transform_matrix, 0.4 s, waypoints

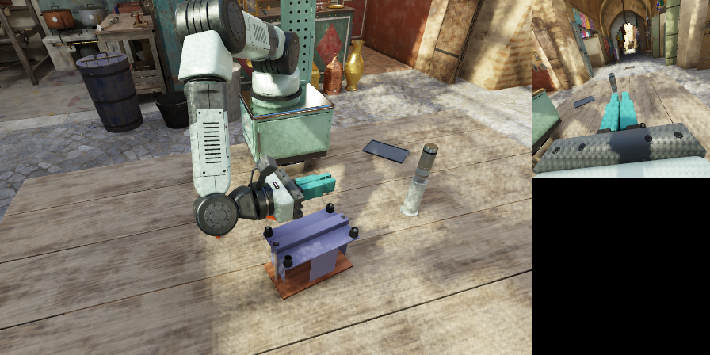R 454 -64 251, -11 99 -2, 99 11 0, 6. Camera 873 -292 618, -77 20 -60, 27 96 -3
matrix: -0.001 0.994 -0.106 0.454 0.024 0.106 0.994 -0.064 1.000 -0.002 -0.024 0.251; gripper: 0.006

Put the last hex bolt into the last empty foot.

matrix: -0.022 0.981 0.192 0.477 -0.113 -0.194 0.974 -0.153 0.993 0.000 0.116 0.198; gripper: 0.000
